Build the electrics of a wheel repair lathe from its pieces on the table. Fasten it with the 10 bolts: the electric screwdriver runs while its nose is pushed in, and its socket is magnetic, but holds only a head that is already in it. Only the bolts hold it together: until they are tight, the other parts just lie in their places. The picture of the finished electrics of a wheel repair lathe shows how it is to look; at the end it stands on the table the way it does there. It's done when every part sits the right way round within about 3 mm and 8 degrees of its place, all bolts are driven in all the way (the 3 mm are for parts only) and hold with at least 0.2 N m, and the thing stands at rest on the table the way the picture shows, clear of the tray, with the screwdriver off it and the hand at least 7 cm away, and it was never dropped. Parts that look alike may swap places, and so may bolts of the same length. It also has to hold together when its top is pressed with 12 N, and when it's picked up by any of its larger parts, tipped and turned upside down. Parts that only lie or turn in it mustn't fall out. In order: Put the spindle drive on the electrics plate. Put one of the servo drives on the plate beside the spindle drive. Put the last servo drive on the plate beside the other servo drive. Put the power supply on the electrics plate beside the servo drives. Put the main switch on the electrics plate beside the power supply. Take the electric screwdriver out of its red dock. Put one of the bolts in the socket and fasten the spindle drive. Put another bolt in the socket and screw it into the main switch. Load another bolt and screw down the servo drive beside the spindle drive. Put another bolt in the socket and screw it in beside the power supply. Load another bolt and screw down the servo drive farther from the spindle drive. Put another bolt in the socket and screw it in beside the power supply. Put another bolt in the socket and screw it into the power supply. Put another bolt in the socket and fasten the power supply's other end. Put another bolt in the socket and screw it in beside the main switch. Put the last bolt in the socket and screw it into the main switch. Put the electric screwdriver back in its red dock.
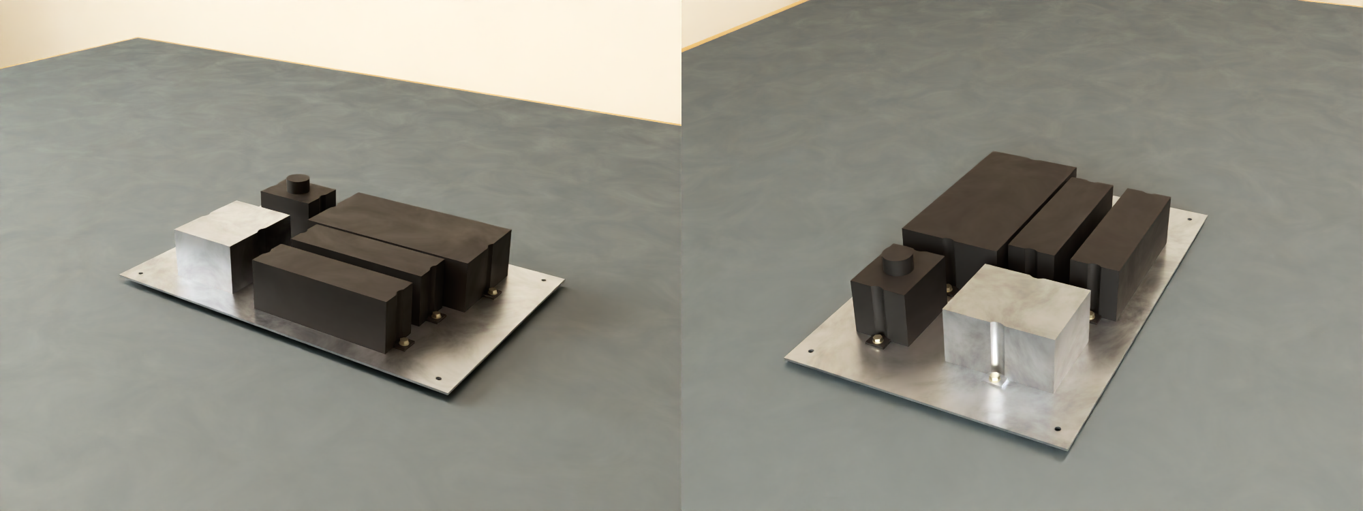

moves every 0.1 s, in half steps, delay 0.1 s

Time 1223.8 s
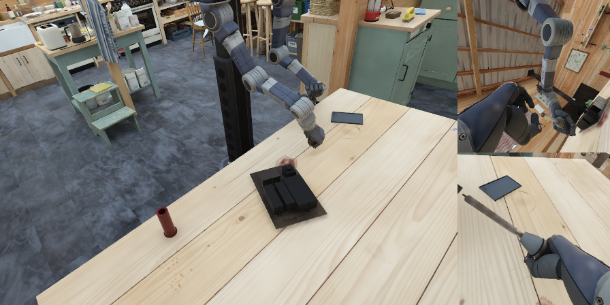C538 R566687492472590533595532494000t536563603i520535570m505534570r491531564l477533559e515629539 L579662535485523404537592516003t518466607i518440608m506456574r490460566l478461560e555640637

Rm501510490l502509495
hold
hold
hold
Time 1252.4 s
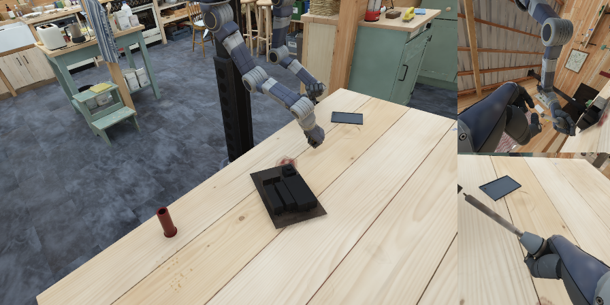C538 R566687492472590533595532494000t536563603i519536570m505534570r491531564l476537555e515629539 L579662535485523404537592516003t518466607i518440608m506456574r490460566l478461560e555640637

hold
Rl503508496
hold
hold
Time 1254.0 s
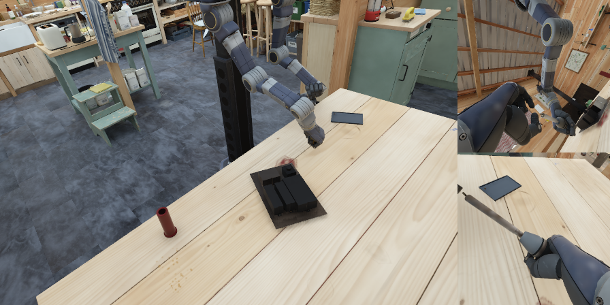C538 R566687492472590533595532494000t536563603i520536570m506534570r491531564l476537555e515629539 L579662535485523404537592516003t518466607i518440608m506456574r490460566l478461560e555640637

hold
hold
hold
hold
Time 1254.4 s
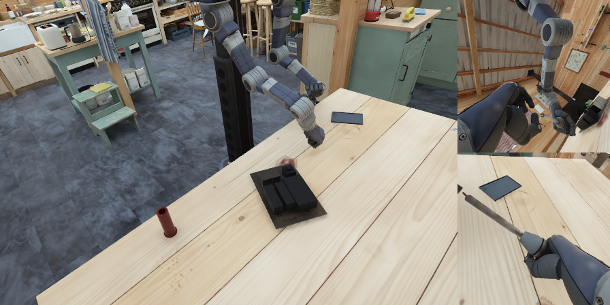C538 R566687492472590533595532494000t536563603i520536570m505534570r491531564l476537555e515629539 L579662535485523404537592516003t518466607i518440608m506456574r490460566l478461560e555640637

hold
hold
Rr500509485
hold
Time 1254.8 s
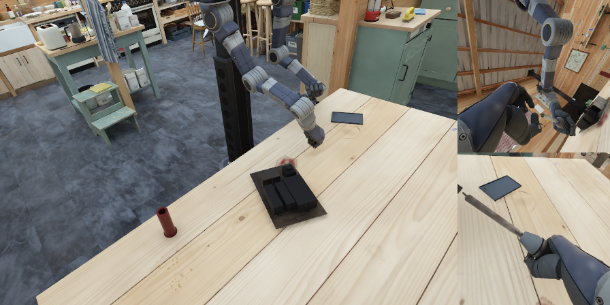C538 R566687492472590533595532494000t536563603i520536570m505534570r491531564l476537555e515629539 L579662535485523404537592516003t518466607i518440608m506456574r490460566l478461560e555640637

hold
hold
hold
hold
hold
Rr499509485
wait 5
Rr498509485
hold
hold
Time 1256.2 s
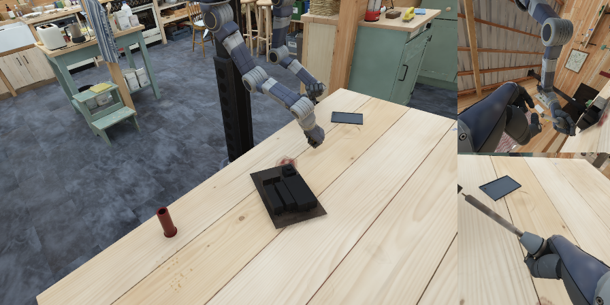C538 R566687492472590533595532494000t536563603i519536570m505534570r491531564l476537555e515629539 L579662535485523404537592516003t518466607i518440608m506456574r490460566l478461560e555640637

hold
hold
hold
Rr499509485
hold
hold
hold
hold
hold
hold
hold
Rr500509485
hold
hold
hold
hold
Ri500508486
Rr499509485
hold
hold
hold
hold
hold
hold
Rr498509485
Ri501508486
hold
hold
hold
hold
Rr499509485
hold
hold
hold
hold
hold
hold
hold
Rr500509485
hold
hold
Rl503507497
Rr499509485
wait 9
Rr498509485
Rl503507496
hold
hold
Rr499509485
hold
hold
hold
Ri500508487
hold
hold
hold
hold
Rr500509485
hold
hold
hold
hold
Ri501508487r499509485
hold
Rl503508497
hold
hold
hold
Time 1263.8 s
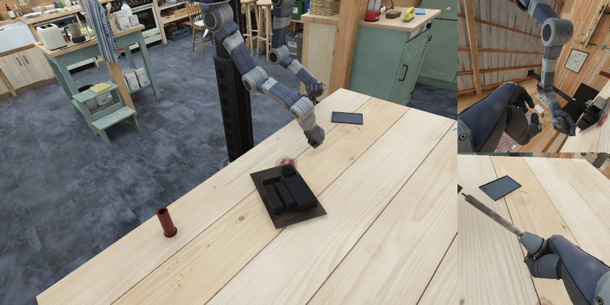C538 R566687492472590533595532494000t536563603i520536570m505534570r491531564l476537555e515629539 L579662535485523404537592516003t518466607i518440608m506456574r490460566l478461560e555640637

hold
hold
hold
hold
hold
hold
hold
hold
hold
hold
hold
Rl504507496
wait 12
Rr498509485
hold
hold
Rr499509485
hold
hold
hold
hold
Rl503508497
hold
hold
hold
hold
hold
hold
Rr500509485
hold
hold
Rm500510490
Rr499509485
hold
hold
hold
hold
hold
hold
hold
Rm499510491
Rl504507496
Ri500508486r498509485
hold
hold
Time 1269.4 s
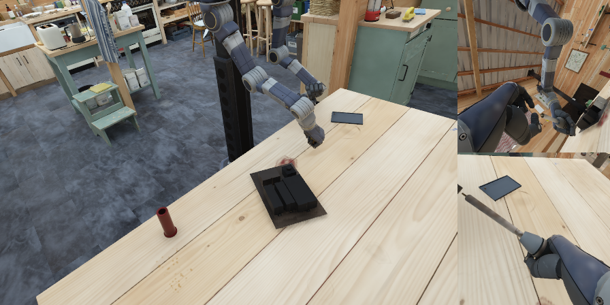C538 R566687492472590533595532494000t536563603i520536570m506534570r491531564l476537555e515629539 L579662535485523404537592516003t518466607i518440608m506456574r490460566l478461560e555640637

hold
Rr499509485
hold
hold
hold
hold
hold
hold
hold
Ri501508487
hold
Rr500509485
hold
hold
Rr499509485l503508497
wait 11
Rr498509485
hold
hold
hold
Rr499509485
hold
hold
hold
Rm499510491
Rl504507496
hold
hold
hold
hold
Rr500509485
hold
hold
hold
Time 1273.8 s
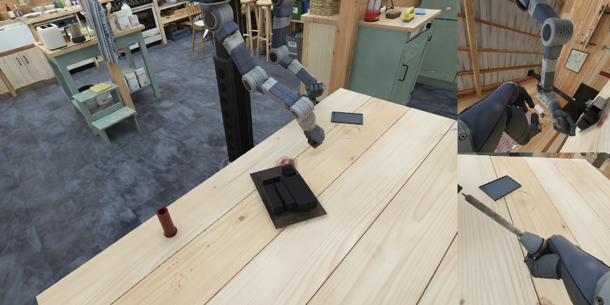C538 R566687492472590533595532494000t536563603i520536570m505534570r491531564l476537555e515629539 L579662535485523404537592516003t518466607i518440608m506456574r490460566l478461560e555640637

Rr499509485
hold
hold
hold
hold
Rl503508497
Ri500508486
hold
hold
hold
Rr498509485
hold
hold
Rr499509485
hold
hold
hold
Ri501508486
hold
Rl503507496
hold
hold
Rr500509485
hold
hold
hold
hold
Rr499509485
hold
hold
hold
hold
hold
Ri501508487m500510490
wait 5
Rm499510491
hold
Rl504508497
hold
Rr498509485
hold
hold
hold
Rr499509485
Ri500508486
hold
hold
Rl503507496
hold
hold
hold
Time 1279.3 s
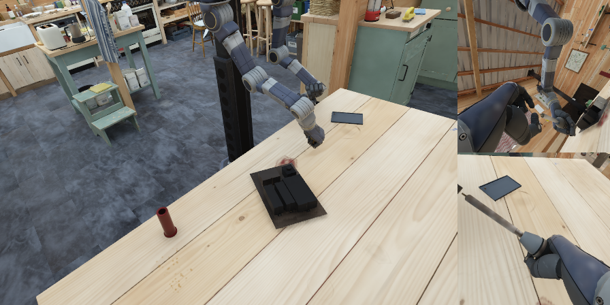C538 R566687492472590533595532494000t536563603i520536570m506534570r491531564l476537555e515629539 L579662535485523404537592516003t518466607i518440608m506456574r490460566l478461560e555640637

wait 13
Ri501508487r500509485
hold
hold
Rl503508497
Rr499509485
hold
hold
hold
hold
hold
Rm499510490r498509485
hold
hold
Rl503507496
hold
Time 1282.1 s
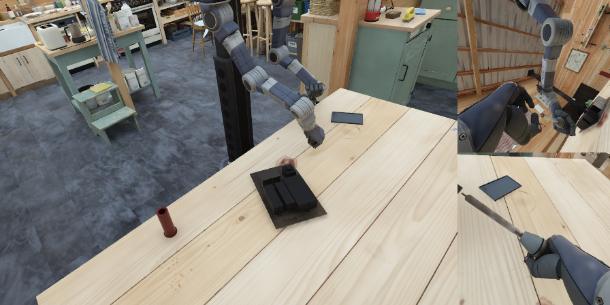C538 R566687492472590533595532494000t536563603i520536570m505534570r491531564l476537555e515629539 L579662535485523404537592516003t518466607i518440608m506456574r490460566l478461560e555640637

hold
Rm499510491
Rr499509485
hold
hold
hold
hold
hold
hold
Rr500509485
hold
hold
hold
hold
Ri500508486
Rr499509485
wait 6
Rl503508497
hold
hold
hold
Ri501508486
Rm500510491r498509485
hold
hold
hold
hold
Rr499509485
Rm499510491
hold
Rl503507496
hold
hold
hold
hold
Rr500509485
hold
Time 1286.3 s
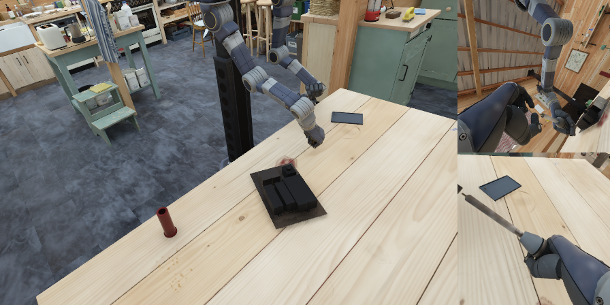C538 R566687492472590533595532494000t536563603i520536570m505534570r491531564l476537555e515629539 L579662535485523404537592516003t518466607i518440608m506456574r490460566l478461560e555640637

hold
hold
R496492499497500501500
R484482492486500503500r499509485
R475470484475502505500
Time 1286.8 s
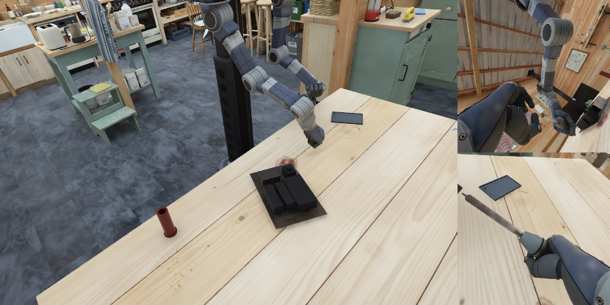C538 R566687492471591531594532494000t536563603i520536570m505534570r491531564l476537555e514630540 L579662535485523404537592516003t518466607i518440608m506456574r490460566l478461560e555640637

R467462478470502506500
R461458475466502509500
R457456474463502509500
R458456473463502509500
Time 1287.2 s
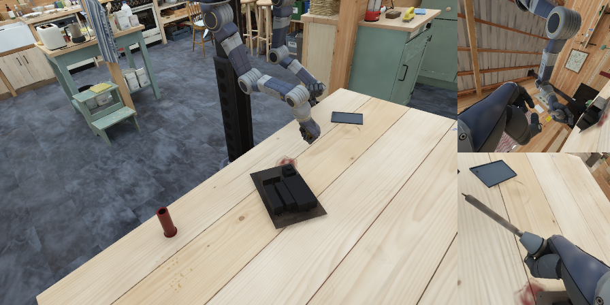C538 R559680486467594512593535485000t536563603i520536570m505534570r491531564l476537555e509633545 L579662535485523404537592516003t518466607i518440608m506456574r490460566l478461560e555640637

R458458473465502510500
R461460472465502510500r498509485
R461460472464502508500
R458462473464502508500
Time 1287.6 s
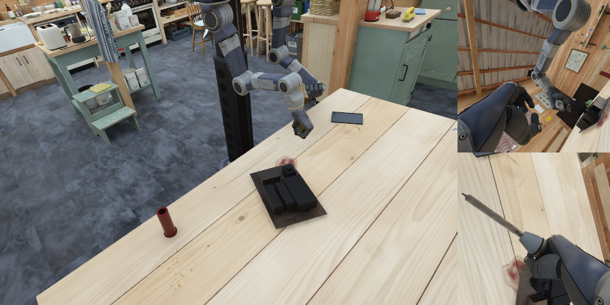C538 R549670478459590483589535472000t536563603i520536570m505534570r491531564l476537555e501637550 L579662535485523404537592516003t518466607i518440608m506456574r490460566l478461560e555640637

R458462473463502509500
R460460474463504509500r499509485
R461460475463504509500
R461462475463502509500
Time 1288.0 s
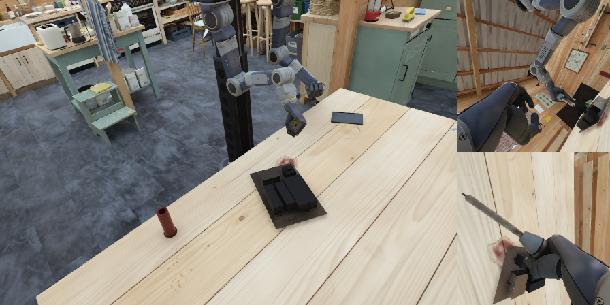C538 R540662471453579460586532461000t536563603i520536570m505534570r491531564l476537555e494639555 L579662535485523404537592516003t518466607i518440608m506456574r490460566l478461560e555640637

R460462474465502510500
R458460473465502510500
R459460471464502508500
R461462472464502508500l503508497
